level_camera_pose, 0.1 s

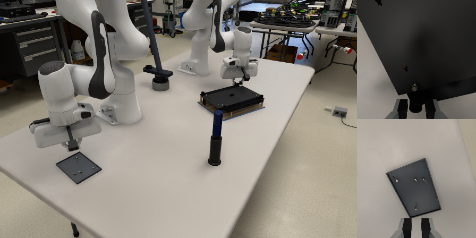R -360 521 699, -1 100 1, -88 0 -47, 13. L 319 549 1306, 0 100 0, -98 0 -21, 24. Camera 1375, 0 51 86, 100 1 0
R410630425499600501412500453013 L580637577500600500402500479024

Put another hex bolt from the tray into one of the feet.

R412631422492599506415496448013 L581633577500600500402500478024
